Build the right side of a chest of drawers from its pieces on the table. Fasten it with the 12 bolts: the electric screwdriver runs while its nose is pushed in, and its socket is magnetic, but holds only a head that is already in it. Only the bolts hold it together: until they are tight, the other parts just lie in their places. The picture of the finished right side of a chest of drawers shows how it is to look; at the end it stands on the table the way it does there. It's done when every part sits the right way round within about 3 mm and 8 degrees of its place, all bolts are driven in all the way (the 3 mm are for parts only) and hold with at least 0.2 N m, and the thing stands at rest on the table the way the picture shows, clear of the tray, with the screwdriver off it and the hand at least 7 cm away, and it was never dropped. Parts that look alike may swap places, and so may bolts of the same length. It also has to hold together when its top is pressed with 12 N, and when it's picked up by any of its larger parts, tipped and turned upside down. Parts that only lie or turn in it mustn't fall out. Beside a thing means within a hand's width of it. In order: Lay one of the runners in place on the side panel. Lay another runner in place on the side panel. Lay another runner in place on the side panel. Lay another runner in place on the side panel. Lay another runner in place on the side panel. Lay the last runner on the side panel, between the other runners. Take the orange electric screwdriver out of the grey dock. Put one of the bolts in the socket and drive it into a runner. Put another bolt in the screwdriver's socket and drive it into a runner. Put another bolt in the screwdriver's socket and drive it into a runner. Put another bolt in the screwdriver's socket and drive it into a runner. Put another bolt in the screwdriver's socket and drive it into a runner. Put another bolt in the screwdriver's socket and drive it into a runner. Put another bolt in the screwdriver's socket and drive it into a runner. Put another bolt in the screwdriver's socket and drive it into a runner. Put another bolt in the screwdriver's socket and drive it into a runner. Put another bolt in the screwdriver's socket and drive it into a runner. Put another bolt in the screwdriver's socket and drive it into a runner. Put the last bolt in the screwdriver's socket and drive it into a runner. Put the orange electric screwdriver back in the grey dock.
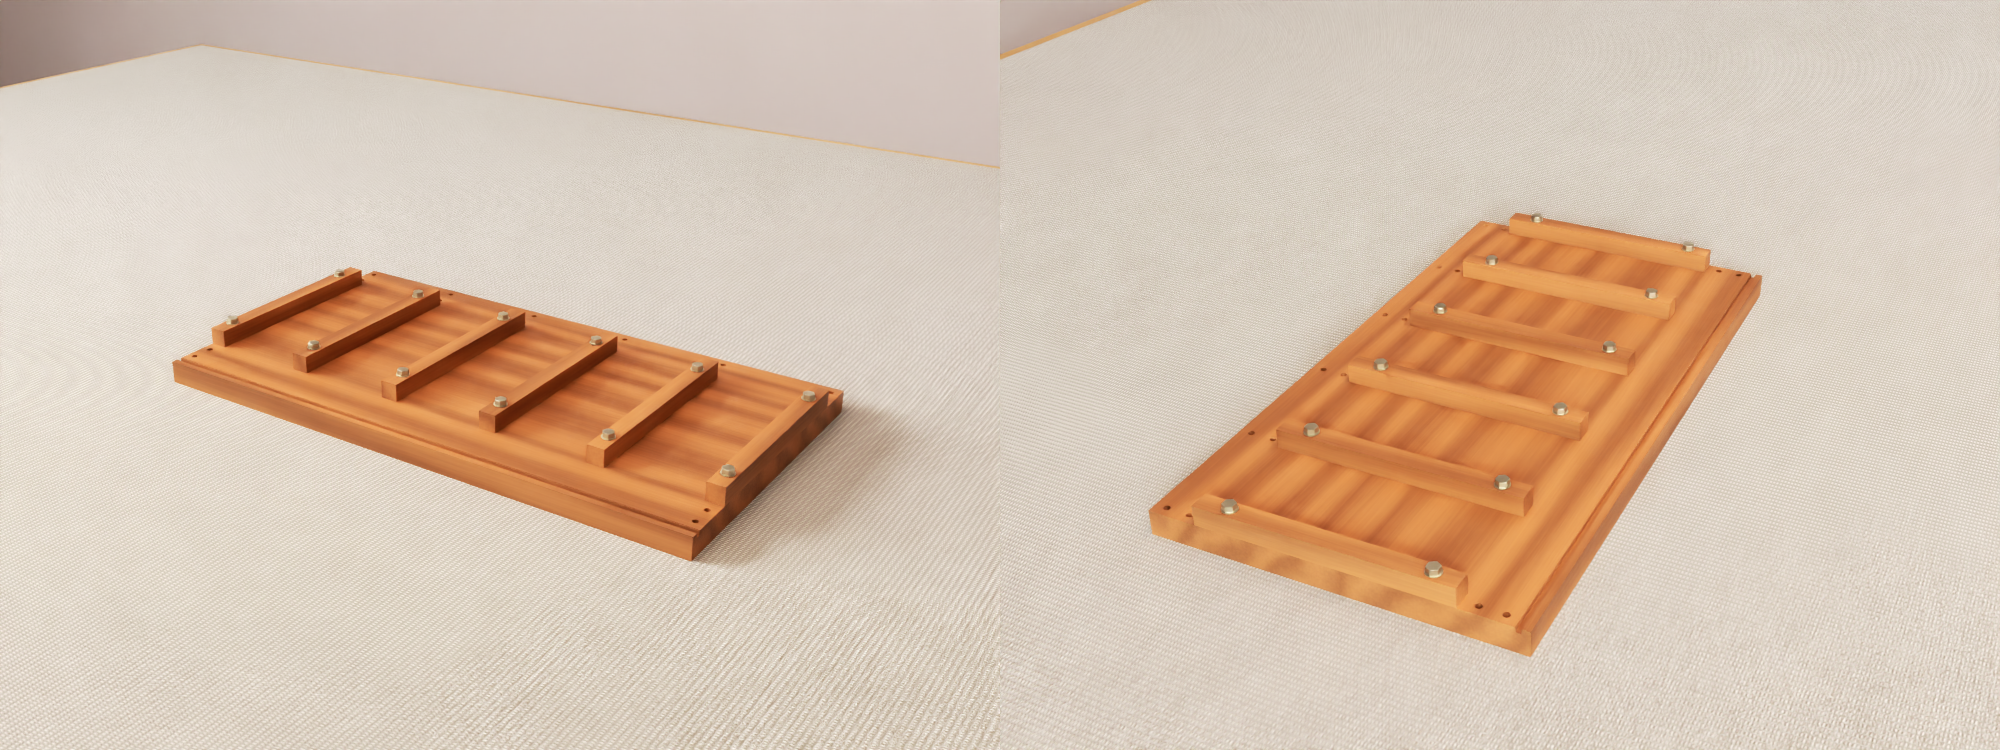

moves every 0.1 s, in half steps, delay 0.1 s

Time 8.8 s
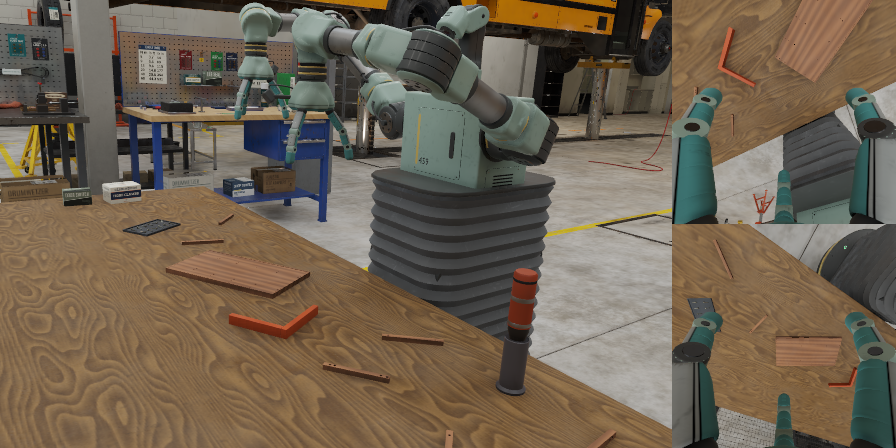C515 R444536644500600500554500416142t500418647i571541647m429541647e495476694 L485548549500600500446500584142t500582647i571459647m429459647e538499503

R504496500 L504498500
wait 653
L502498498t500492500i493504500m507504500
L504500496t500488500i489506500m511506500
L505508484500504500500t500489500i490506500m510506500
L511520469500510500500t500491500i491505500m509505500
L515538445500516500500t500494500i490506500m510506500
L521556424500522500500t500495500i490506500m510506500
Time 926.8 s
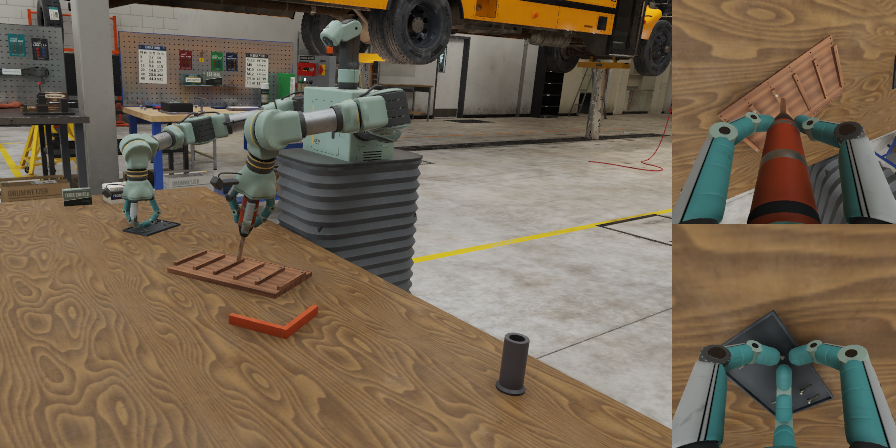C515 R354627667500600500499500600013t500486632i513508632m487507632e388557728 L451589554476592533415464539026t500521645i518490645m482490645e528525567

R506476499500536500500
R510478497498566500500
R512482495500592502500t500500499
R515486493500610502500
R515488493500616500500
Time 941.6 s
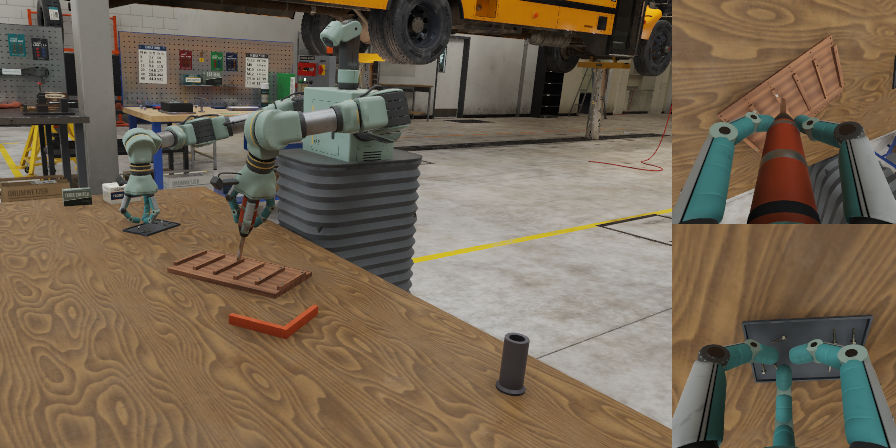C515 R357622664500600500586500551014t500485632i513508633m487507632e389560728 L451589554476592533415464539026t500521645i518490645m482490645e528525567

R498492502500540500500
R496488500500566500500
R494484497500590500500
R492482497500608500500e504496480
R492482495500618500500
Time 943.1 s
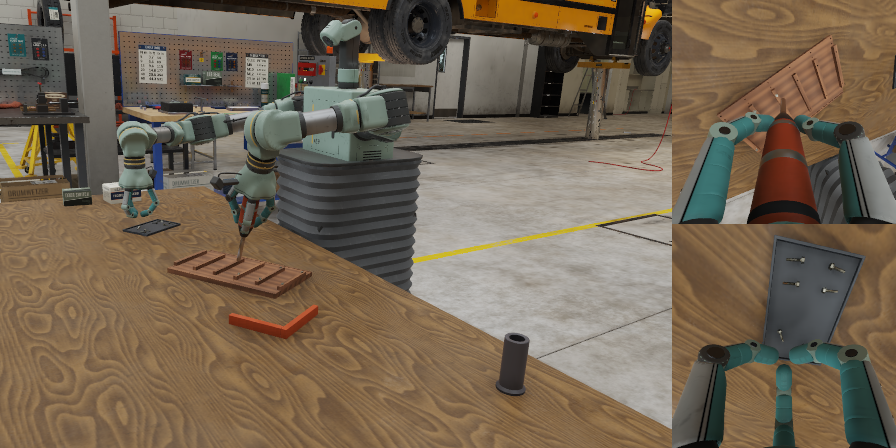C515 R353617662500600500569500428014t500485632i513508633m487507632e389557724 L451589554476592533415464539026t500521645i518490645m482490645e528525567

hold
R502498504
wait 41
R502502504
R502512504500502500500
R500530504
R500542504
R502548502500502500500
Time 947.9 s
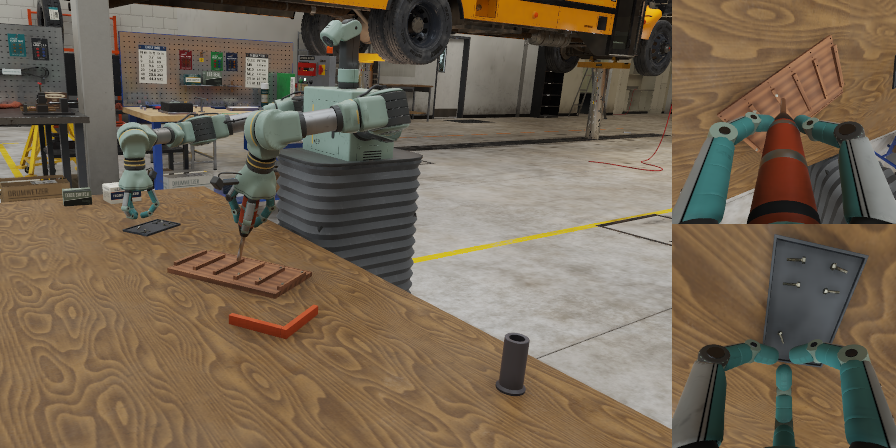C515 R353619662500600500569500427014t500485632i513508633m487507632e390558723 L451589554476592533415464539026t500521645i518490645m482490645e528525567

R502542502
R502532504
R502522504
R502514504
R502508502
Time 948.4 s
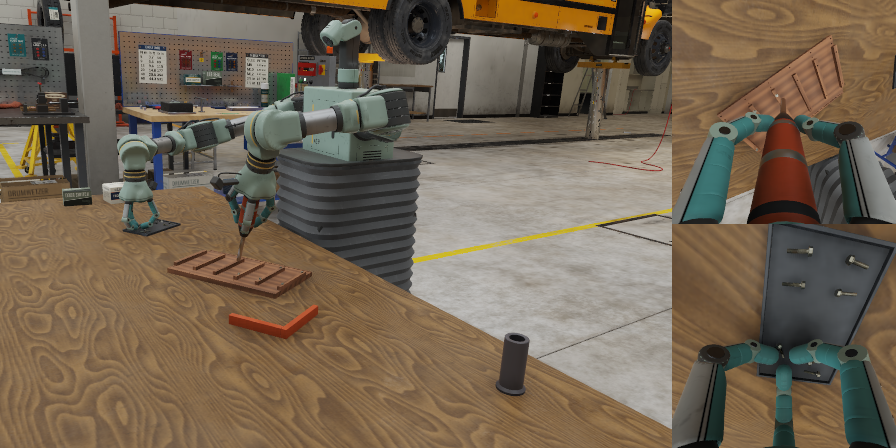C515 R353627662500600501568500427014t500485632i513508633m487507632e391563722 L451589554476592533415464539026t500521645i518490645m482490645e528525567

hold
R502506504t500500501
hold
Rt500502501i498499500m502499500
Rt500501500i498499499m502499499
Rt500503498i495497497m505497497
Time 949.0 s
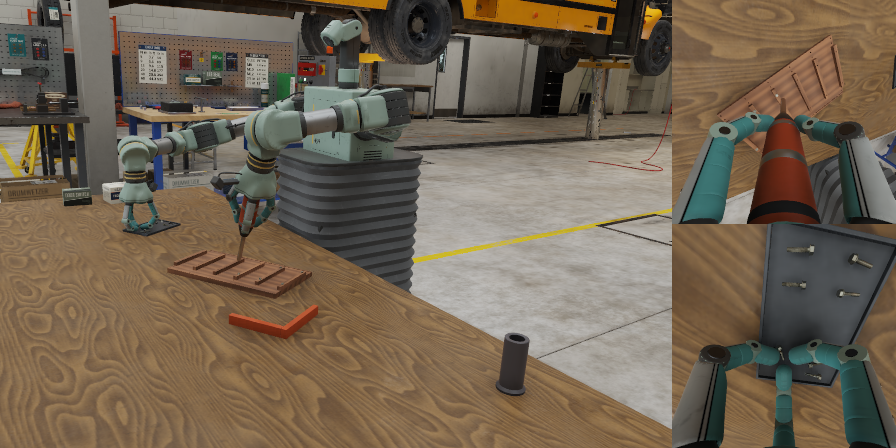C515 R353628662500600501568501427013t500486632i513507632m488507632e391563722 L451589554476592533415464539026t500521645i518490645m482490645e527525567

Rt500504498i493496496m507496496
hold
hold
Rt500502499i496498498m503498499
Rt500500501i499500500m501500501
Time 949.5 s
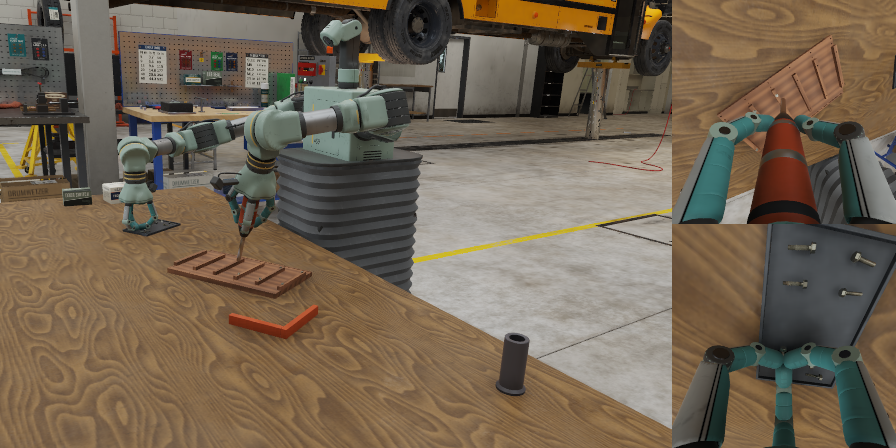C515 R353628662500600500568500427001t500490630i507504629m494504629e391563722 L451589554476592533415464539026t500521645i518490645m482490645e528525567

R504502504500500500500
Rt500501501
Ri498499499
hold
Rt500501500m502499500
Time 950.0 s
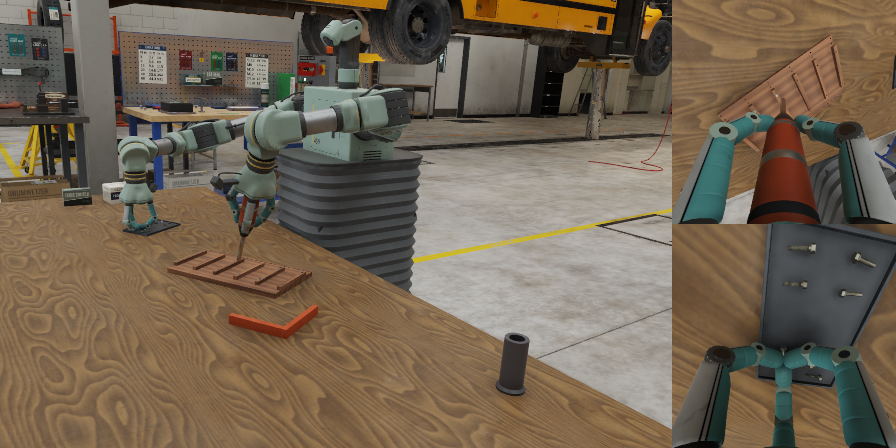C515 R353628662499600500568500427001t500491631i507504630m493504630e391563722 L451589554476592532415464539026t500521645i518490645m482490645e528525567

hold
hold
Ri497499499
Rt500502500
hold
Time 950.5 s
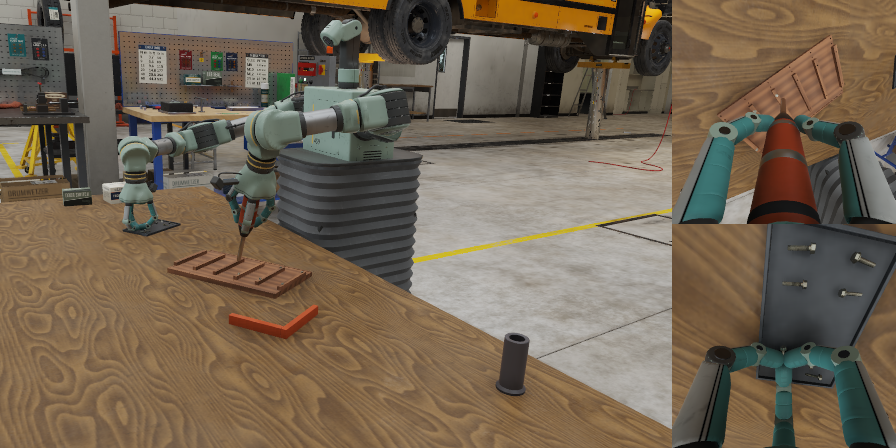C515 R353628662499600500568500427000t500491631i507504631m494503630e391563722 L451589554476592533415464539026t500521645i518490645m482490645e528525567

Rm502499499
hold
Rm503498498
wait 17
R504502504
R504500504 L502496502
R504490504 L502496500
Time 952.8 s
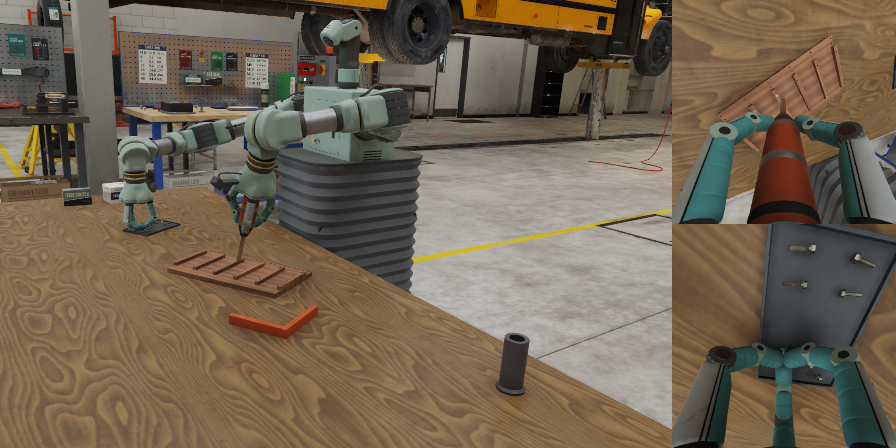C515 R353628662499600500568501427000t500491631i507504631m494503630e391563722 L451589554476592533415464539026t500521645i518490645m482490645e528525567

R504478504
R506458505498492500500t500502499i497498498m503499499
R510442505496480498500
R521442508492454497500
R535456511486428495500
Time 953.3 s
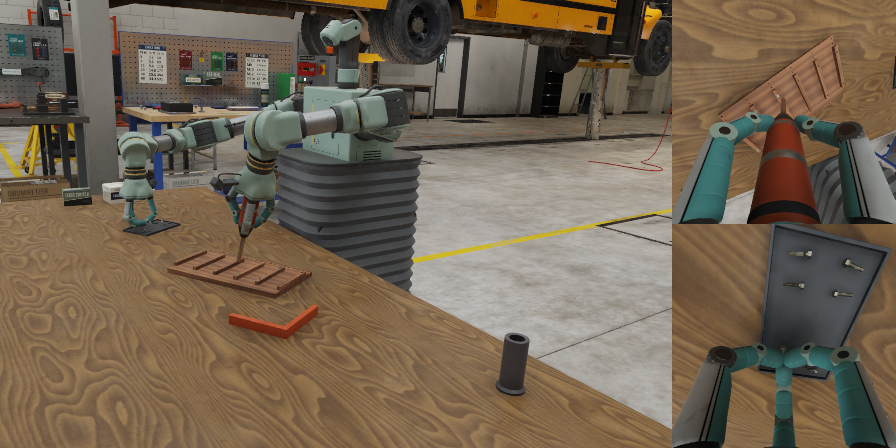C515 R354624662500600500570500429000t500491631i507504631m494504631e390561724 L451589554477592533415464539026t500521645i518490645m482490645e528525567

R545474514482404494500i496498498 L501494508
R553488515478388496500 L499494512
R555494517476380498500 L493492534502498500500
R557496517472378502500m503498498 L485490557506494501500
R557496519470376503500 L476488588508492501500
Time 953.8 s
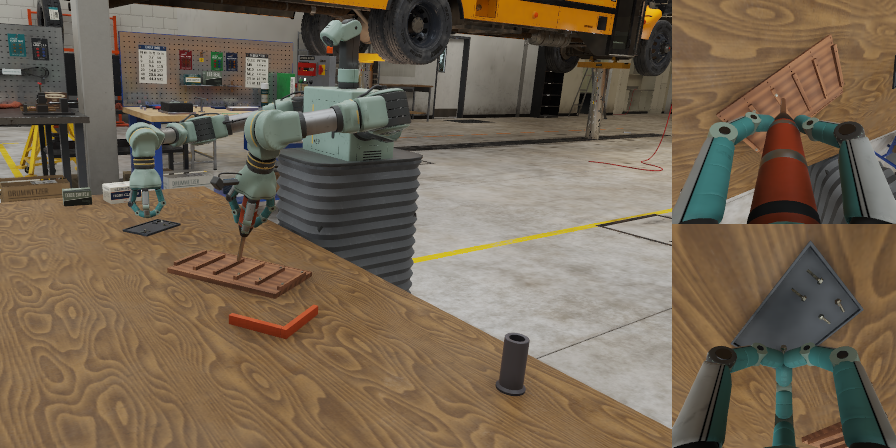C515 R362618664505599490598493482000t500491632i507504632m494504631e387559735 L450589555476592533415464539026t500521645i518490645m482490645e528525567

R557498517467378507500 L470486612512490503500
R557498517467378511500 L467486628514488503500
R557498517465380515500 L466486636514488503500i464520470
R557496517462380517500 L464486637514488501500
R557496515460380521500 L464486639514488501500e474498502
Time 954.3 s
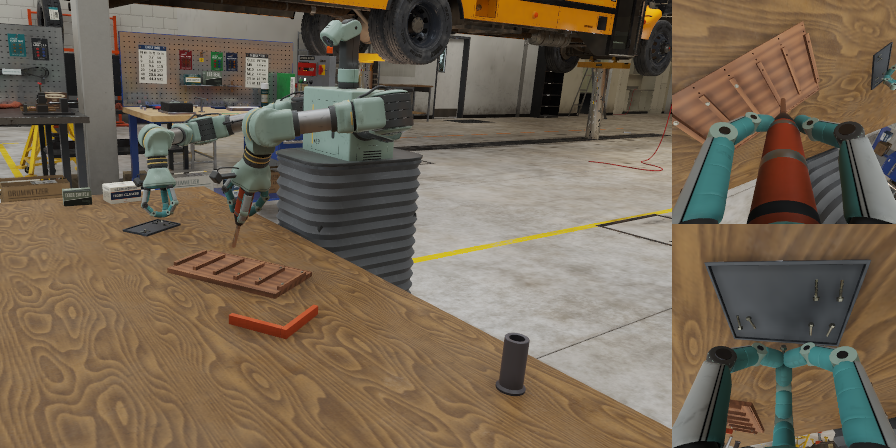C515 R373618666514596478579503561000t500491632i507504632m494503631e387560747 L445588575473589538413461530026t500521645i518490645m482490645e530525567

R555498515458382522500 L462486639516488501500
R555498515456384526500 L464486639516488501500
R555498515453386528500e510520549 L464486639516488501500
R557498515453388532500 L464486639516488501500e447498509
R557498515451388536500 L464486639516490501500
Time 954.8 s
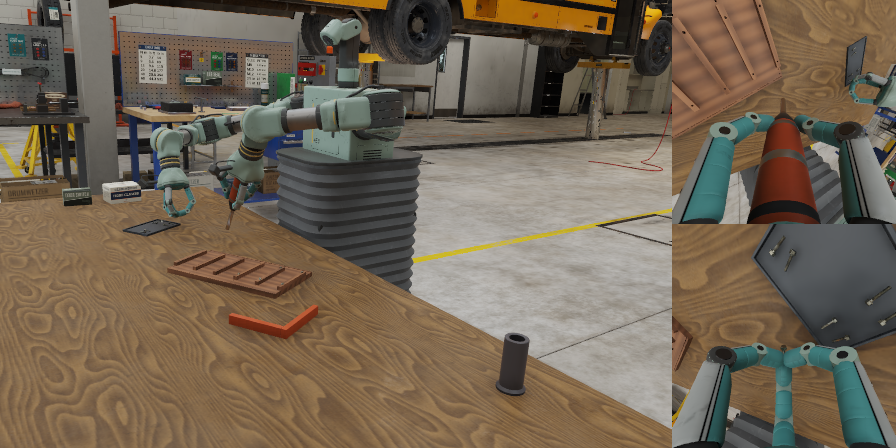C515 R384618668522591466511533594000t500491632i507504632m494503631e388562758 L437586602469585544411458519026t500521645i518490645m482490645e524525567

R557498515449390538500 L462486637516490501500
R557498515446392541500 L462486637516490501500
R557498515444394543500 L464488637516488501500
R559498513442396547500 L466492636516488501500e416492525
R557498513442400549500 L466494632516490499500
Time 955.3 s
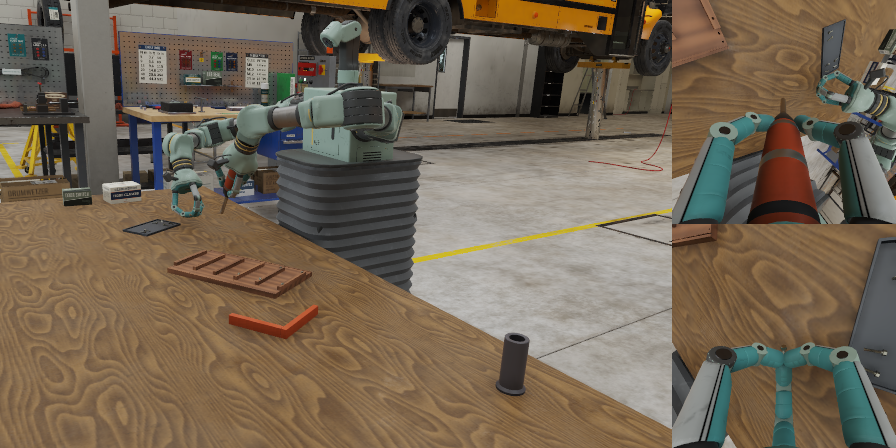C515 R395618671529584454439553558000t500491632i507504632m494503631e390566767 L429584629465580550411456508026t500521645i518490645m482490645e512524570

R553498513446408547500 L468502616512492501500
R547500512450420542500 L469516598510494501500
R535498509463440533500 L473528574506496501500
R524496506476462520500 L477534554
R514496501487480511500 L483532537
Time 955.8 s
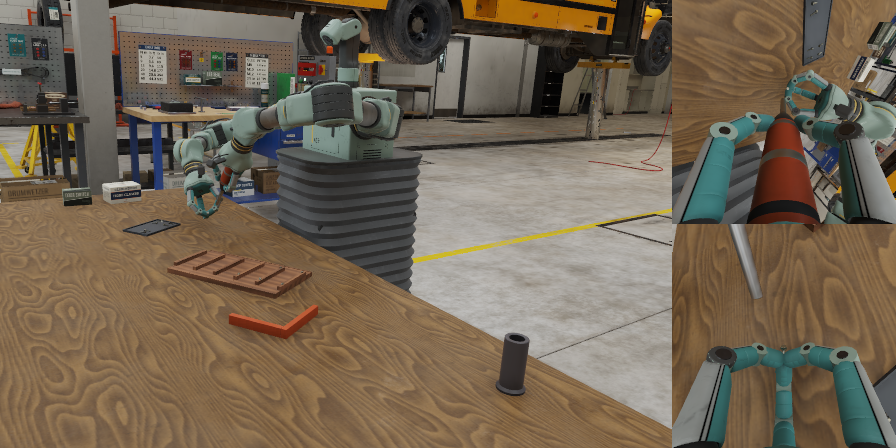C515 R405618673536576445408539494000t500491632i507504632m494503631e393568775 L422586651463575554410456500026t500521645i518490645m482490645e496524575

L490524523
R504498500 L495514514
L499506508
hold
hold
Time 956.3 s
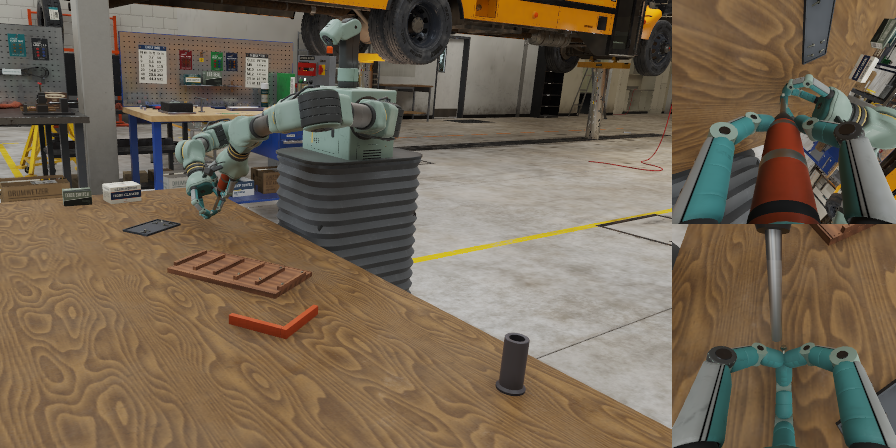C515 R406618673537574444407534483000t500491632i507504632m494503631e394568776 L419591656463575554410456499026t500521645i518490645m482490645e490526578

hold
hold
hold
hold
Lm537517470
hold
hold
hold
hold
hold
hold
hold
hold
hold
Li463519471
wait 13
Li464519470
hold
hold
hold
hold
hold
hold
Lt501473484
Lt501473484
Lt501473484
Lt501473484
Lt501473484
Lt501473484
Lt501473484
Lt501473484
Lt501473484
Lt501473484
Lt501473484
Lt501473484
Lt501473484
Lt501473484
Lt501473484
Lt501473484
Lt501473484
Lt501473484
Lt501473484
Lt501473484
L502496500t501473484
Lt501473484
L498498500t501473484
L496500500t501473484
L494504499t501473484
L494504499t501473484
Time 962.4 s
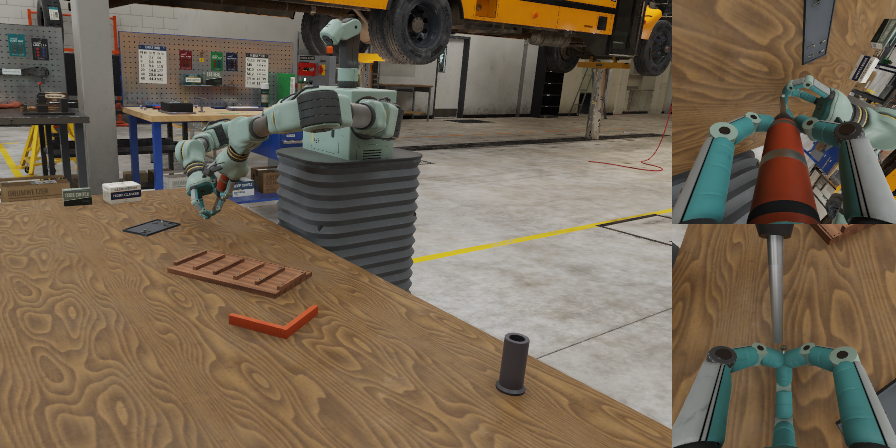C515 R406618673537574444407534483000t500491632i507504632m494503631e394568776 L419592656462575554410456499026t500521645i518490645m482490645e490527578

L496504502t501473484
R502496500 Lt501473484
Lt501473484
Lt501473484
Lt501473484
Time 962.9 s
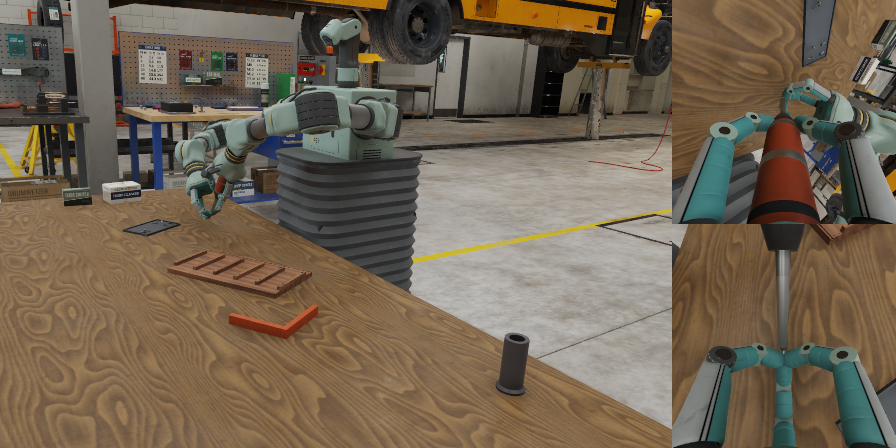C515 R406618673537574444407534483000t500491632i507504632m494503631e394568776 L417593656462575554410456499026t500521645i518490645m482490645e489528578

Lt501473484
Lt501473484
Lt501473484
Lt501473484
Lt501473484
Lt501473484
Lt501473484
Lt501473484
Lt501473484
Lt501473484
Lt501473484
Lt501473484
Lt501473484
Lt501473484
Lt501473484
Lt501473484
Lt501473484
Lt501473484
Lt501473484
Lt501473484
Lt501473484
Lt501473484
Lt501473484
Lt501473484i463519470
Lt501473484
Lt501473484
Lt501473484
Lt501473484
Lt501473484
L502494500t501473484
Lt501473484
Lt501473484
Lt501473484
Lt501473484
Lt501473484
Lt501473484
Lt501473484
Lt501473484
Lt501473484
Lt501473484
Lt501473484
Lt501473484
Lt501473484
Lt501473484
Lt501473484
Lt501473484
Lt501473484
Lt501473484
Lt501473484
Lt501473484
Lt501473484
Lt501473484
Lt501473484
Lt501473484
Lt501473484
Lt501473484
Lt501473484
Lt501473484
Lt501473484
Lt501473484
Lt501473484
Lt501473484
Lt501473484
Lt501473484
L504496498t501473484
Lt501473484
Lt501473484
Lt501473484
Lt501473484
Lt501473484
Lt501473484
Lt501473484
Lt501473484
Lt501473484
Lt501473484
Lt501473484
Lt501473484
Lt501473484
Lt501473484
Lt501473484
Lt501473484
Lt501473484
Lt501473484
Lt501473484
Lt501473484
Lt501473484
Lt501473484
Lt501473484
Lt501473484
Lt501473484
Lt501473484
Lt501473484
Lt501473484
Lt501473484
Lt501473484
Lt501473484
L502500502t501473484
L500504504t501473484
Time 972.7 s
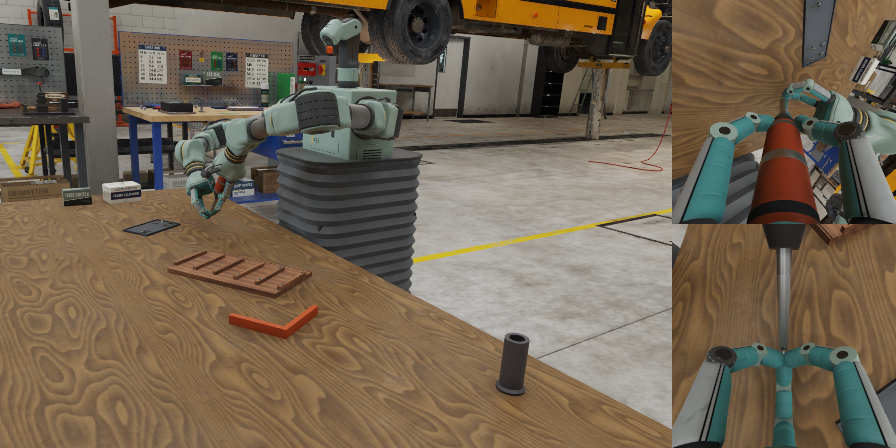C515 R406618673537574444407534483000t500491632i507504632m494503631e394568776 L417593656462575554410456499026t500521645i518490645m482490645e489528578

L499504506t501473484
Lt501473484
Lt501473484
Lt501473484
Lt501473484
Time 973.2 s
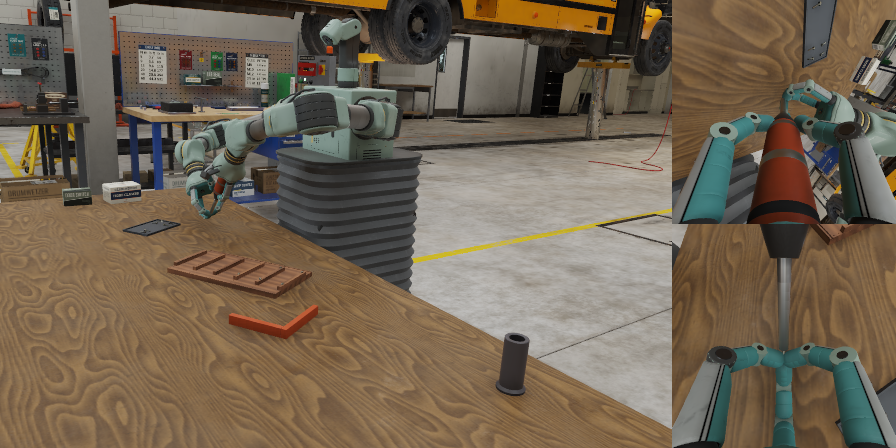C515 R406618673537574444407534483000t500491632i507504632m494503631e394568776 L417594657462575554410456499026t500521645i518490645m482490645e488528579

Lt501473484
L504494498t501473484
L504492498t501473484
L506490497t501473484
L506488497t501473484
L506490497t501473484
Lt501473484
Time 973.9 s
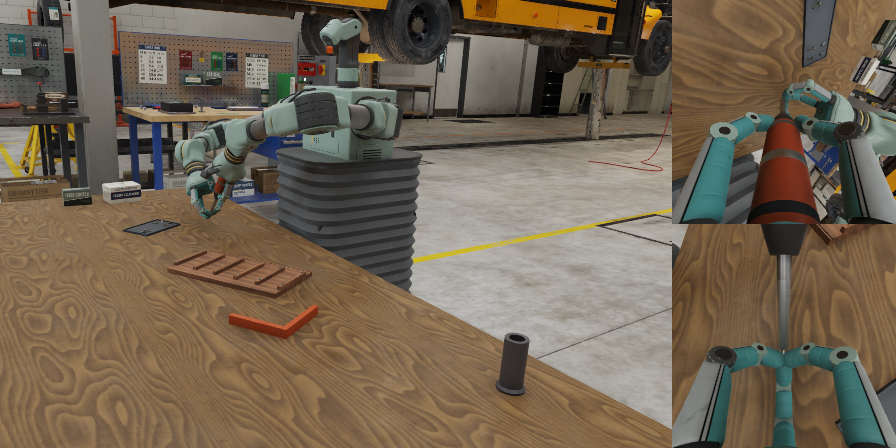C515 R406618673537574444407534483000t500491632i507504632m494503631e394568776 L417593656462575554410456499026t500521645i518490645m482490645e489528579

L504494498t501473484
Lt501473484
Lt501473484
Lt501473484
Lt501473484
Lt501473484
Lt501473484
Lt501473484
Lt501473484
Lt501473484
Lt501473484
Lt501473484
Lt501473484
Lt501473484
Lt501473484
Lt501473484
Lt501473484
Lt501473484
Lt501473484
Lt501473484
Lt501473484
Lt501473484
Lt501473484
Lt501473484
Lt501473484
Lt501473484
Lt501473484
Lt501473484
Lt501473484
Lt501473484
Lt501473484
Lt501473484
Lt501473484
Lt501473484
Lt501473484
Lt501473484
Lt501473484
Lt501473484
Lt501473484
Lt501473484
Lt501473484
Lt501473484
Lt501473484
Lt501473484
Lt501473484
Lt501473484
Lt501473484
Lt501473484
Lt501473484
Lt501473484
Lt501473484
Lt501473484
Lt501473484
Lt501473484
Lt501473484
Lt501473484
Lt501473484m537517471
Lt501473484
Lt501473484
Lt501473484
Lt501473484
Lt501473484
Lt501473484
Lt501473484
Lt501473484
Lt501473484
Lt501473484
Lt501473484
Lt501473484
Lt501473484i464520470
Lt501473484
Lt501473484
Lt501473484
Lt501473484
Lt501473484
Lt501473484
Lt501473484
Lt501473484
Lt501473484
Lt501473484
Lt501473484i463519470
Lt501473484
Lt501473484
Lt501473484
Lt501473484
Lt501473484
Lt501473484
Lt501473484
Lt501473484
Lt501473484
Lt501473484
Lt501473484
Lt501473484
Lt501473484
Lt501473484
Lt501473484
Lt501473484
Lt501473484
Lt501473484
Lt501473484
Lt501473484
Ri498499498m502499499 Lt501473484
Rt500501500i499500500m501500500 L504494502t501473484
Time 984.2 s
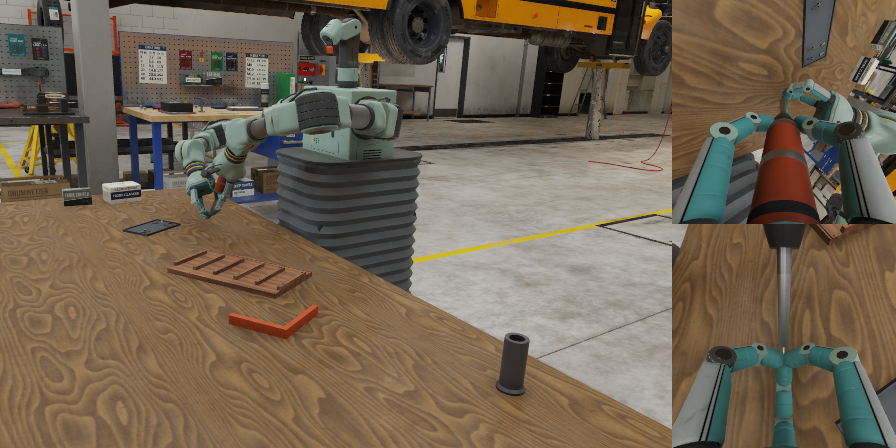C515 R406618673537574444407534483000t500491632i507504632m494503631e394568776 L417593656462575554410456499026t500521645i518490645m482490645e489528578

Rt500499500i501501500m499501500 Lt501473484
Rt500494500i506503500m494503500 Lt501473484
Rt500494500m494503500 L504490498t501473484
Ri504503501m495503501 L509484491t501473484
Rt500498501i502502501 L516476479498500500500t501473484e519484494
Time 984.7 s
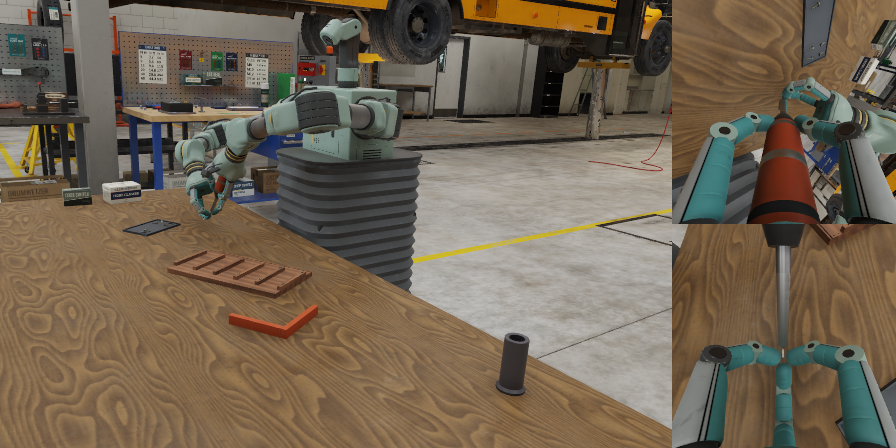C515 R406618673537574444407534483010t500486632i512506632m489506631e394568776 L417592656462575554410456499026t500521645i518490645m482490645e489528578

R504498500 L525470462492502497500t501473484
L535470441486504497500t501473484
R502498502 L547470418479508492500t501473484
R500502504500502500500 L557476399471512489500t501473484
R495508508502506498500 L564480385467514487500t501473484
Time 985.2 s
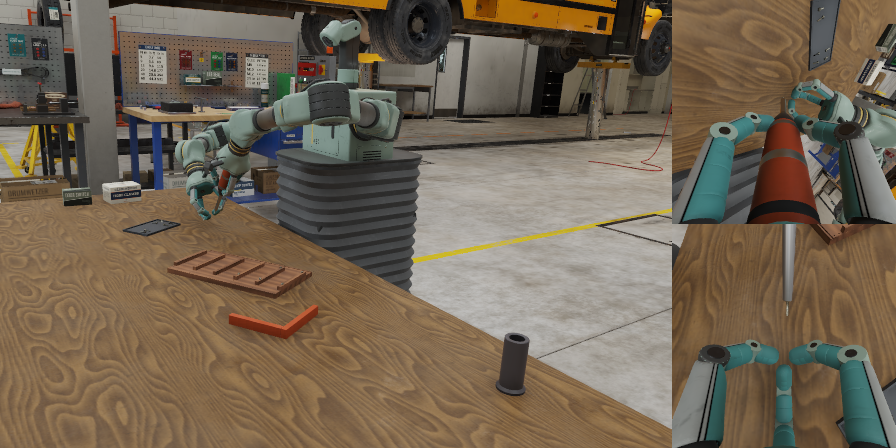C515 R406618674537574444407534483014t500485633i513508633m487507632e394568776 L423588646465580549409458505026t500521645i518490645m482490645e496523576

R489512511509514493500 L569482380463516487500t501473484
R479512512519530484500 L571482378463516487500t501473484e563452489
R473508512532548473500 L571482378463516485500t501473484
R467502507543570462500 L569482378463516485500t501473484
R463496505550584454500 L569482378463516483500t501473484
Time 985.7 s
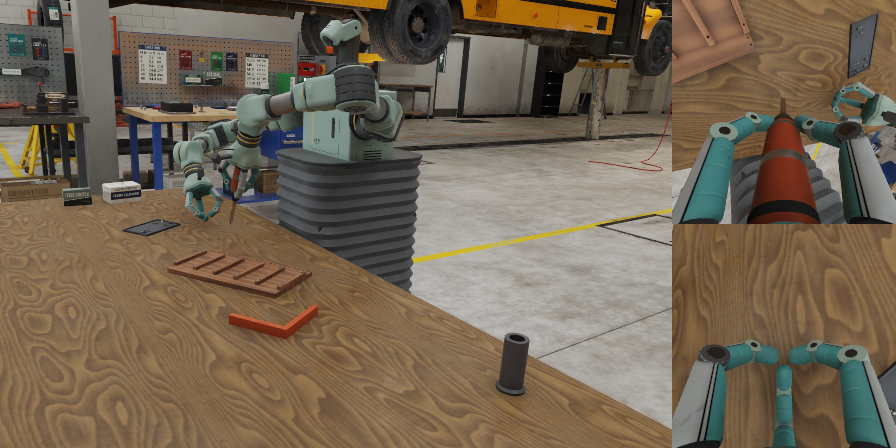C515 R403620675535577446410543503014t500485633i513508633m487507632e394568776 L436585622477592532408469523026t500521645i518490645m482490645e509514573

R462492503554596451500 L567482377463516483500t501473484
R460488501556602451500 L567482377466516481500t501473484e541460508
R460488499554606453500 L565484377466518481500t501473484
R460488499554608455500 L564488383468518481500t501473484e534486501
R460488501552610458500 L557498399471516483500t501473484e529508492
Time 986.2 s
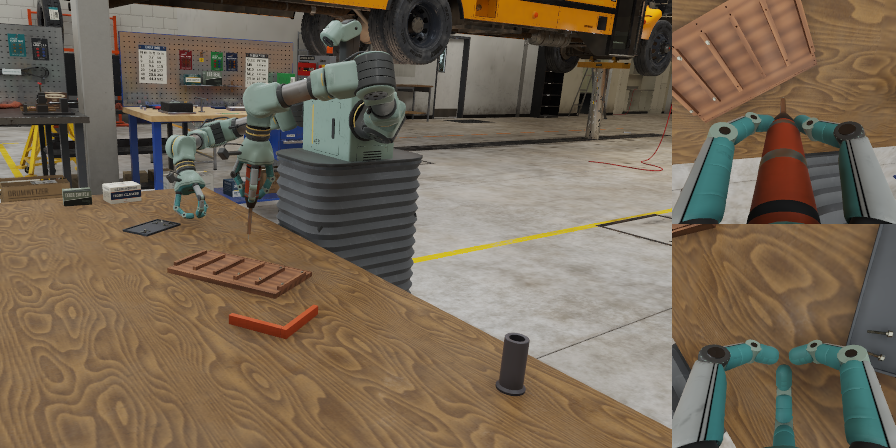C515 R395619676529584455451553569014t500485633i513508633m487507632e392566772 L449583598490599512409486538026t500521645i518490645m482490645e520507573

R460486499550610460500 L545510422477512486500t501473484
R460488501549612464500 L531526448485506491500t501473484e505528488
R460488501547614466500 L517532471t501473484
R460488503545616468500 L507526489494502497500t501473484
R460488503543618472500 Lt501473484
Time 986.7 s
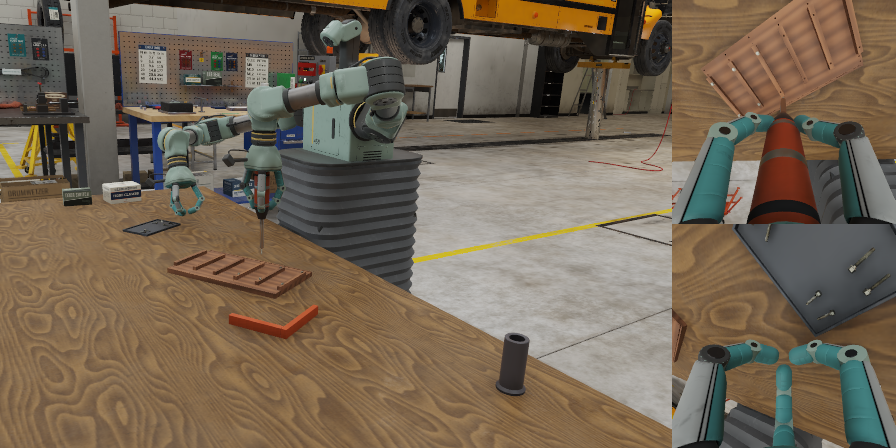C515 R387618675523591465519531593014t500485633i513508633m487507632e389563765 L456586585498600501411497545026t500521645i518490645m482490645e524509571

R460488501540618473500 L502504502t501473484
R460488501540620477500 Lt501473484
R460490501538622479500 Lt501473484
R460488499536622483500 Lt501473484
R460490499533624485500 Lt501473484
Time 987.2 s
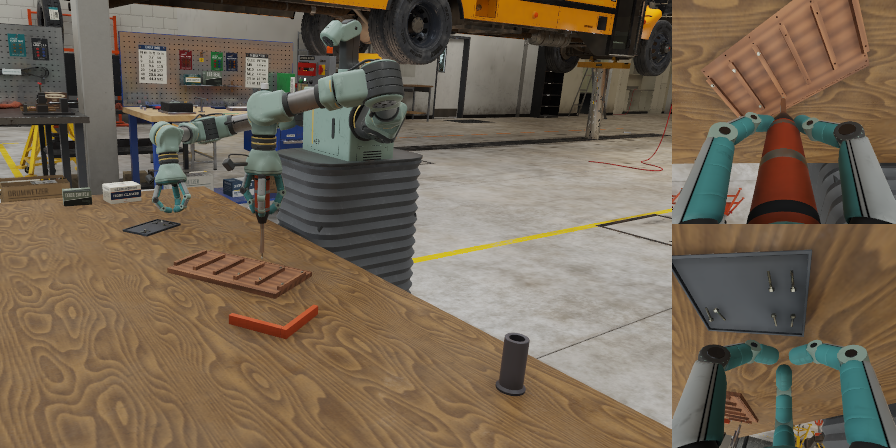C515 R377616676515596477589498546014t500485633i513508633m487507632e388561759 L456589584498600499411499546026t500521645i518490645m482490645e524511571

R460488501531624489500 Lt501473484
R460488501531624491500 Lt501473484
R460488501529624494500 Lt501473484
R460490501526626496500 Lt501473484
R462492501524624500500 Lt501473484
